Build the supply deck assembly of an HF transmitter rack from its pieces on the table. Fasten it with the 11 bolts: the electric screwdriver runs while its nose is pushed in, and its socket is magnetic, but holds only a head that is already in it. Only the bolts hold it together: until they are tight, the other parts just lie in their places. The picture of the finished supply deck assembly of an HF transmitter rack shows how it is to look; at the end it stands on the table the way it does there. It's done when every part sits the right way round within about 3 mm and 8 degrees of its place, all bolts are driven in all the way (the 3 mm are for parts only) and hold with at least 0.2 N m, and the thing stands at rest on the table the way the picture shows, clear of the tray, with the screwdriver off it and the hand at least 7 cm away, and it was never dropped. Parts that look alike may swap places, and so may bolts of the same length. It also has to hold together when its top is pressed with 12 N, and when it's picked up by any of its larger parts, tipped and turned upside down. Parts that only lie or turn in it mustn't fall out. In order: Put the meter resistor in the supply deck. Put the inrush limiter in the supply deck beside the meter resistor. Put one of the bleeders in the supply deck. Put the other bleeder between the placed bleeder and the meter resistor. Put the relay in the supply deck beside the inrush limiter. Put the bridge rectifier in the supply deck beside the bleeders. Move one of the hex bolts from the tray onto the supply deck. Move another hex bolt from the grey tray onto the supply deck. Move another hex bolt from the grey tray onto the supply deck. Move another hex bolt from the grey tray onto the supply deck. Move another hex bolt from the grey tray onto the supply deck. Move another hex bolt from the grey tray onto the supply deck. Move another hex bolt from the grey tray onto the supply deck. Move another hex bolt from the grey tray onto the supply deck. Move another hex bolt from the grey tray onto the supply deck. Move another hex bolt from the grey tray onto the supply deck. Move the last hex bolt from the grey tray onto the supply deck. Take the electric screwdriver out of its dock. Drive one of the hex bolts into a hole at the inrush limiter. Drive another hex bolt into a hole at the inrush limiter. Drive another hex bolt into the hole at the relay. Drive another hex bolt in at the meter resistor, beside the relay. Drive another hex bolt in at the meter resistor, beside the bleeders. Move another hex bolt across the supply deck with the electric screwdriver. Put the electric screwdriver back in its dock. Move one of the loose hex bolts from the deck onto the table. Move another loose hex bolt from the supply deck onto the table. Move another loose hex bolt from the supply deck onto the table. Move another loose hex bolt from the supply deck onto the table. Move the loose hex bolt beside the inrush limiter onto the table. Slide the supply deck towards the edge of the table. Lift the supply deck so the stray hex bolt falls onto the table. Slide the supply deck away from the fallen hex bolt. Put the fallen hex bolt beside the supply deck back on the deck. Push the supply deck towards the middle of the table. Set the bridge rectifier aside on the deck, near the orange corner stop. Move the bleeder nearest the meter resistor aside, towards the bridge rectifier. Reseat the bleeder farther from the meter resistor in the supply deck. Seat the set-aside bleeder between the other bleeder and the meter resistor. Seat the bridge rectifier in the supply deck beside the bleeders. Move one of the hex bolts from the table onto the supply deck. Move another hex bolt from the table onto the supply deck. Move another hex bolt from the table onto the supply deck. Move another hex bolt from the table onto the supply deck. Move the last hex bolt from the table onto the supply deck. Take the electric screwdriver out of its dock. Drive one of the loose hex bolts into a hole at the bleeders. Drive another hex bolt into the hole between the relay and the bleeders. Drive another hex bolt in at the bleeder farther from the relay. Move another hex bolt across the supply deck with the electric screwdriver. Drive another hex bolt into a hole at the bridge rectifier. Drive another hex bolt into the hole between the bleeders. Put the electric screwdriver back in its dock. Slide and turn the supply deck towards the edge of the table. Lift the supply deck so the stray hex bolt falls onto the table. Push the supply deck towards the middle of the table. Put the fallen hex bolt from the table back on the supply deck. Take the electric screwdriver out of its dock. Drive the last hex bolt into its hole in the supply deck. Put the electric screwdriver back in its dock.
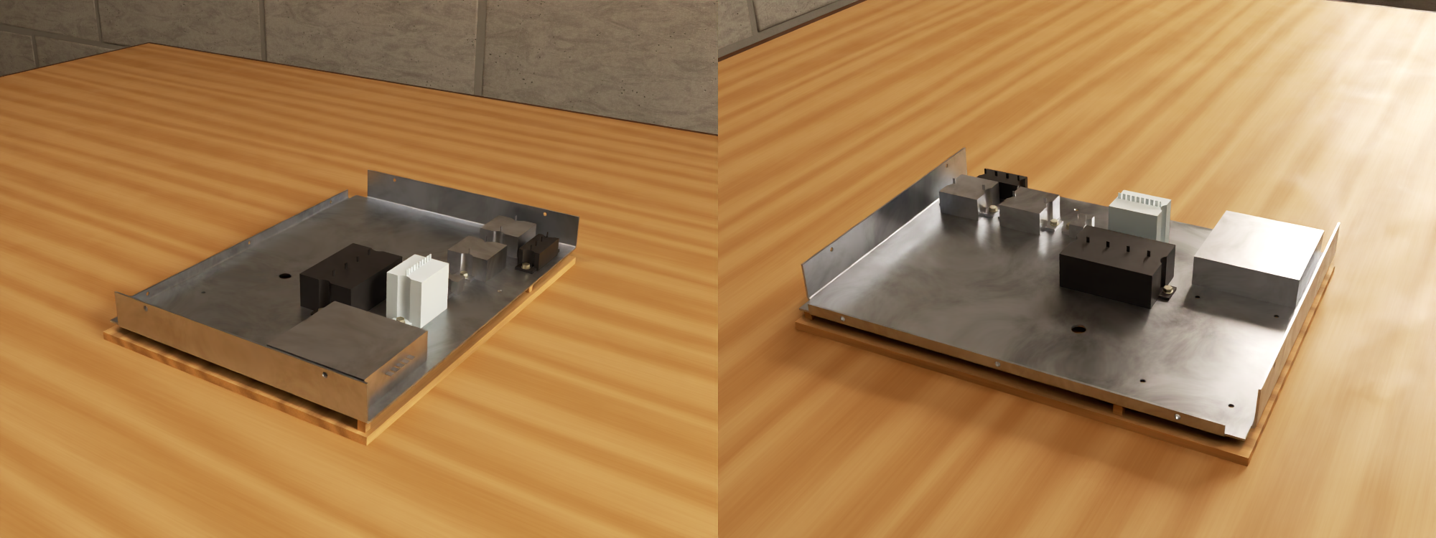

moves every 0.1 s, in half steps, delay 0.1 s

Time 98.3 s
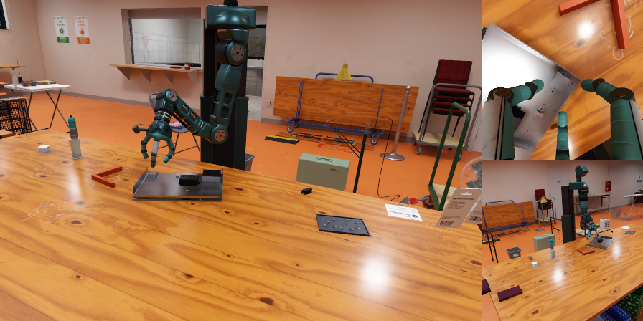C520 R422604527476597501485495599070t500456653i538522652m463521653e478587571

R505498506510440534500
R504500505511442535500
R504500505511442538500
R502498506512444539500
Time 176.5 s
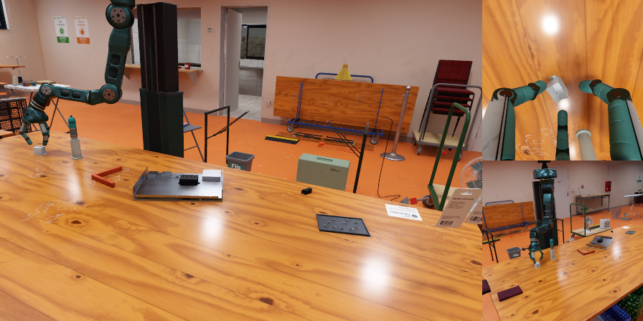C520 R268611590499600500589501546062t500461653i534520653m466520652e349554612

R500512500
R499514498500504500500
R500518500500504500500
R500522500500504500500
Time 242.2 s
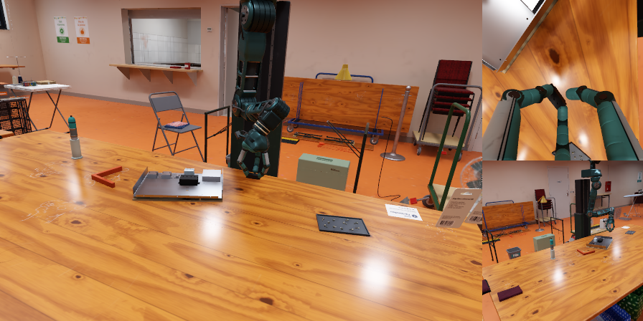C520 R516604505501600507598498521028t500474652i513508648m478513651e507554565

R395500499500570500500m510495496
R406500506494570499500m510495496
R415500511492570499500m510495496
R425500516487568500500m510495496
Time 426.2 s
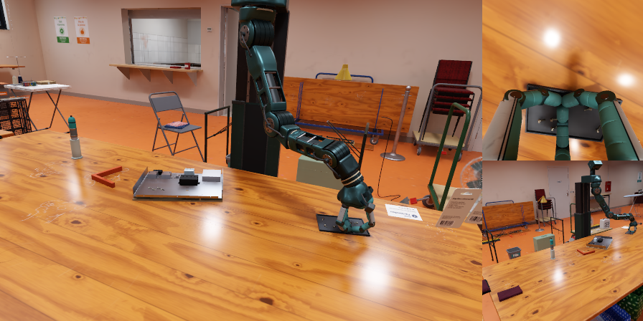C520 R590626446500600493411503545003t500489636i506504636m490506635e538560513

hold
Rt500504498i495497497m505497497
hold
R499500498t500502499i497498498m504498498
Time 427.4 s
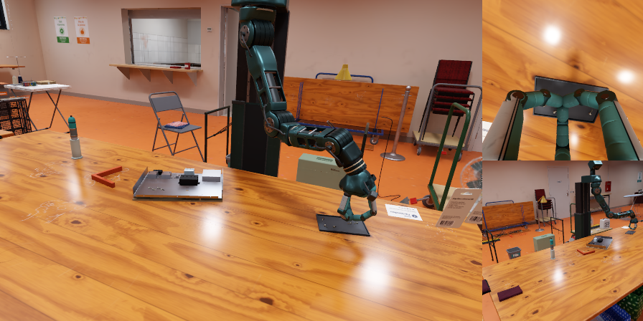C520 R590615446501600497411502546000t500492635i506504635m492505635e538560512

R497472500
R498486501503500500500
R500494500
hold
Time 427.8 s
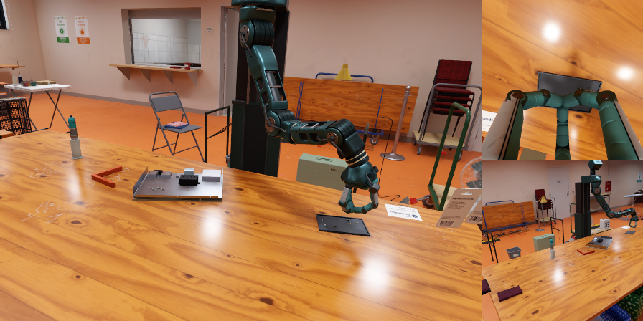C520 R590609447500600500411500546000t500492635i506504635m492505635e539559510

hold
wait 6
R498500501
R490500503
R478500511500502500500
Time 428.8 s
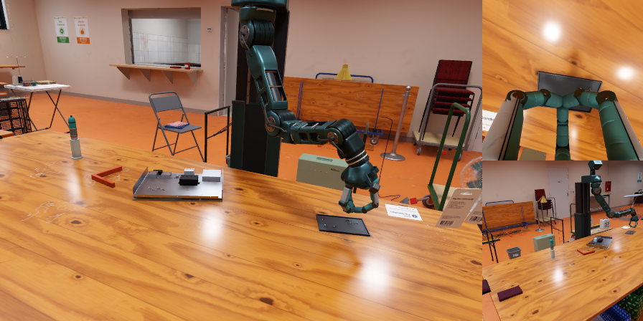C520 R590609446500600500411500546000t500492635i506504635m492505635e539559510

R458500519500506500500
R442500527500508500500
R424500537500510500500
R413500546501512502500
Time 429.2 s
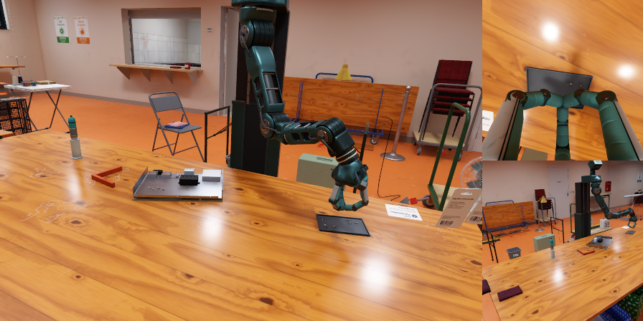C520 R582609450500600499413501549000t500492635i506504635m492505635e534563515

R408500545501512502500
R406500544501512502500
R404502544501514502500
R401504546501514502500
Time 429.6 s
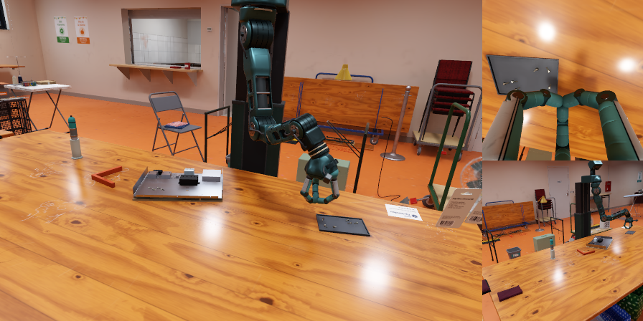C520 R563609459500600499418501557000t500492635i506504635m492505635e523569528

R402502545501512502500
R402500542501512502500
R402500542500512500500
R404500544501512502500
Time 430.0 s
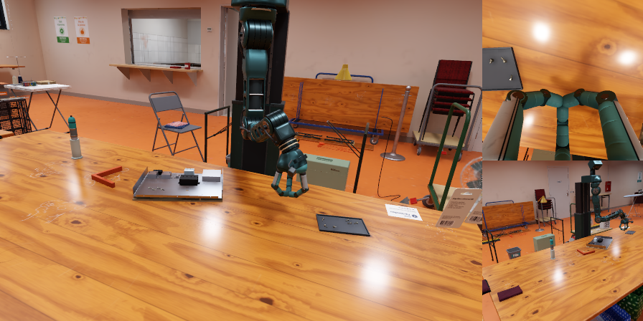C520 R542609469500600499423501564000t500492635i506504635m492505635e516572542

R402500545501514502500i496498497
R401500546501514502500t500503498i495497497m505497497
R403500546501512502500i494497496m506497496
R405502545501512502500t500504498
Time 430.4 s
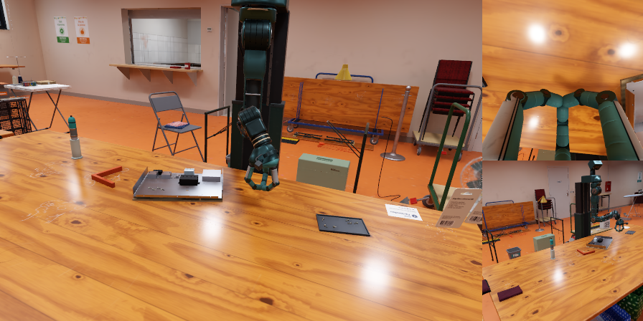C520 R522609479501600499430501571000t500492635i506504635m492505635e515572554

R406502544500512503500t500503498i495497497m505497497
R408502543500512503500t500502499i496498498m504498498
R406502544501512502500
R406506544503514503500
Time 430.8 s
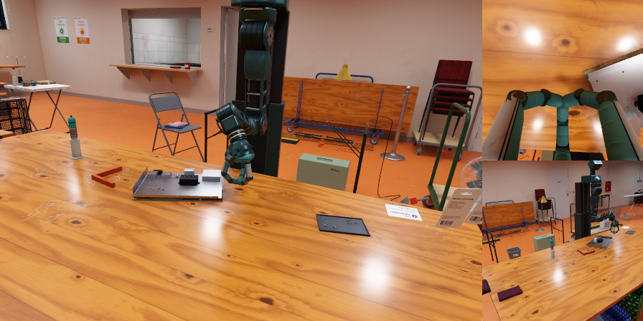C520 R502609488501600499437501577000t500492636i506504636m492505636e520571558

R411508540503512503500
R421512537501510502500t500503498m505497497
R435516531501508502500i495497497
R451518522501506502500i496498497
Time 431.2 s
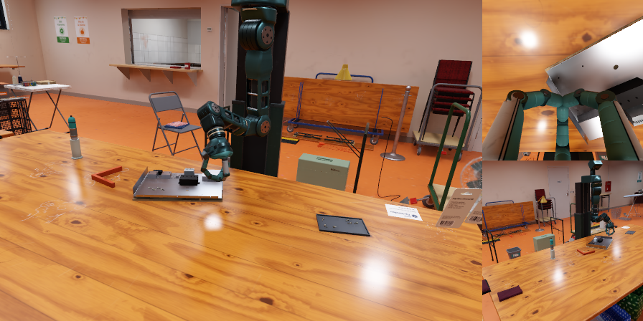C520 R484611497500600499444501583000t500492636i506504636m492505636e521571554

R471516511
R483514504501502502500
hold
hold
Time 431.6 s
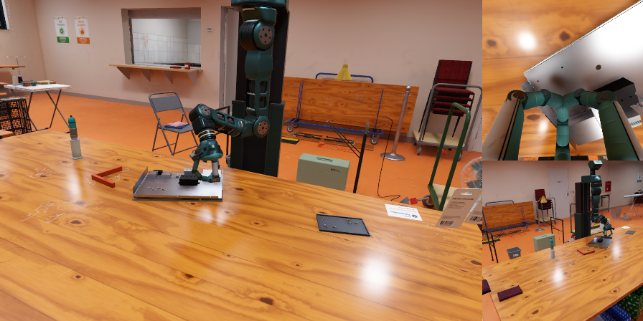C520 R477614501500600499446501584000t500492636i506504636m492505636e520572552

hold
hold
hold
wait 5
R500504500
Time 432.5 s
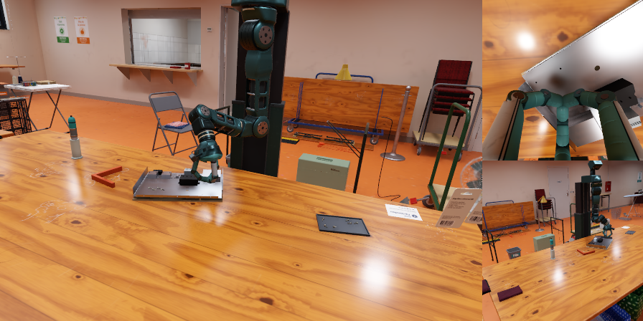C520 R477614500500600499446500584000t500492636i506504636m492505636e520572552

R500510500
R500520500
R500526500
R500526500
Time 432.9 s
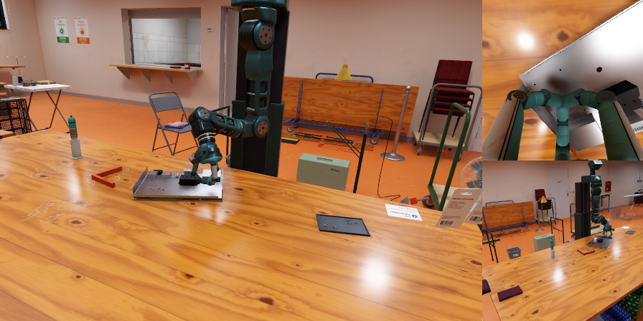C520 R477617500500600499446500584000t500492636i506504636m492505636e520572552

R501526502
R501520502
R501514502
R500508500
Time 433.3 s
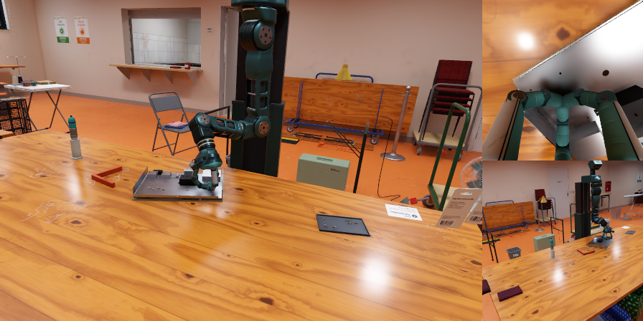C520 R477622501500600499446500584000t500492636i506504636m492505636e521572553

R499506498
Rt500501499i498499498m502499498
Rt500496500i503502500m498501500
Rt500493500i507504500m495503500
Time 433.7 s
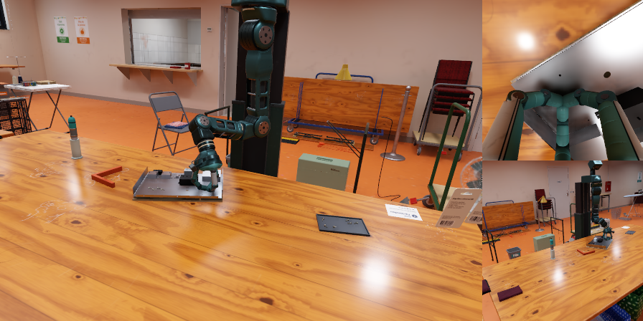C520 R477623500500600499446500584000t500492636i506504636m492505636e521572553

Rt500493501
Ri505503501
hold
hold
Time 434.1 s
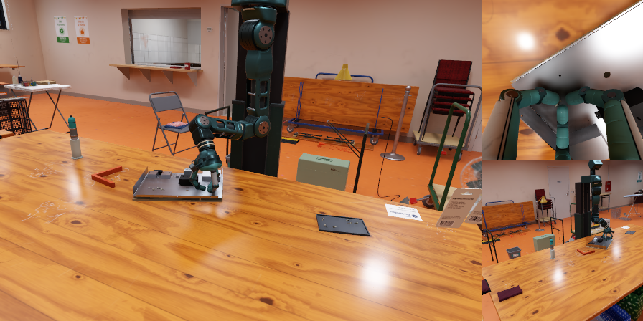C520 R476623500500600499446500584013t500485636i513508636m487507636e521572553

Rt500499500
hold
Rt500499500
hold
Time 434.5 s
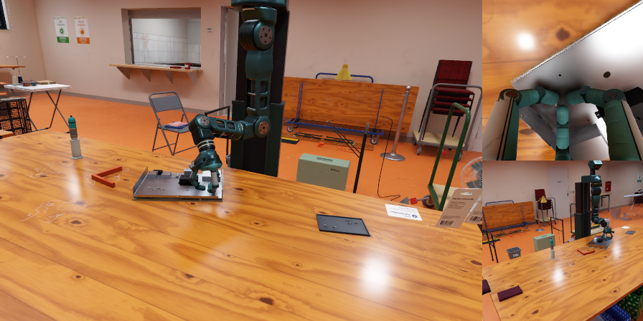C520 R476623500500600499446500584015t500484636i513508636m487508636e521572553

hold
hold
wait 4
R500496500
R500488500
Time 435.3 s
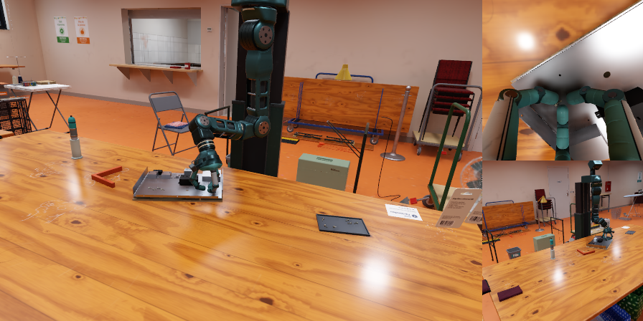C520 R476623500500600499446500584015t500484636i514508636m487508636e521572553

R500476500
R500464500
R503454500
R509450495
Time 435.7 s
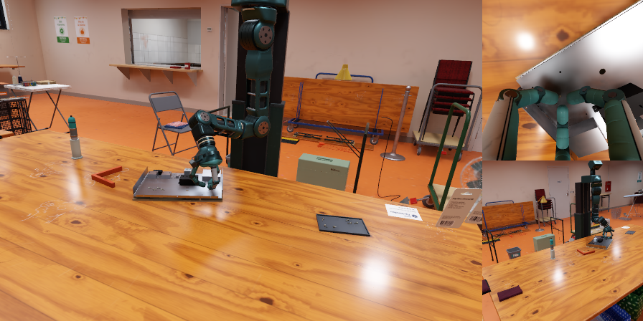C520 R477618500500600499446500584015t500484636i514508637m487508636e521572553

R523454486502498499500
R540462477502496499500
R558476470500494500500
R571486464500494500500
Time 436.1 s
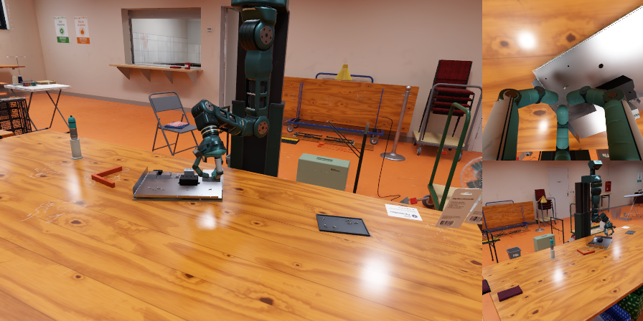C520 R481609498500600500445500584015t500484636i514508637m487508636e520572553

R583494459499492498500
R592496455499492498500
R594498450499492498500
R594500448499492498500
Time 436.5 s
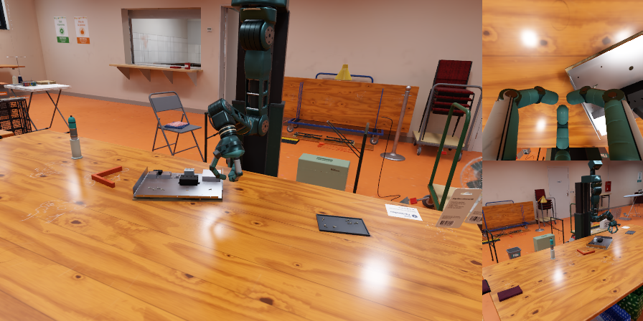C520 R498607489499600500441499581015t500484636i514508637m487508636e520571557

R593504446499492498500
R593508449499492498500
R594508453499490498500
R592506455499490498500
